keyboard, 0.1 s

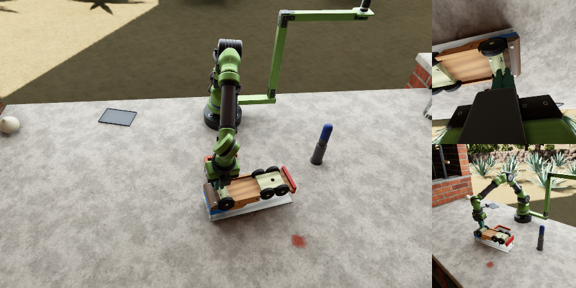R 14 806 607, -8 98 18, -96 -3 -26, 6. Camera 1685, 0 71 70, 100 -1 0

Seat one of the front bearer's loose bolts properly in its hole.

> f1 x6
